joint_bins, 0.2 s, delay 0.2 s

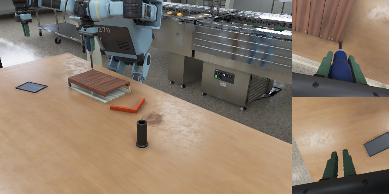R joints 148 73 -107 113 -77 97 -123, 434 -391 253, 0 1 -100, 31 95 1, 12. L joints 131 15 -94 118 -80 84 90, 353 4 193, 0 1 -100, -22 -98 -1, 34. Torso joints 389. Base. Camera 1590 935 619, -81 -38 -44, -42 91 0

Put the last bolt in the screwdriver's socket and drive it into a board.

128 128 128 129 128 128 128 29 128 128 128 129 128 128 129 47 128 128 128 128
